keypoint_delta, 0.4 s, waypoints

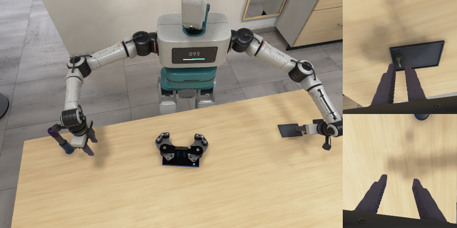R -376 965 441, 0 100 0, 7 0 100, 55. L 693 1073 597, -5 87 50, -100 0 -9, 19. Base. Camera 1114, -1 84 54, 100 1 0

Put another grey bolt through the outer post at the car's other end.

L502522498 B500500500
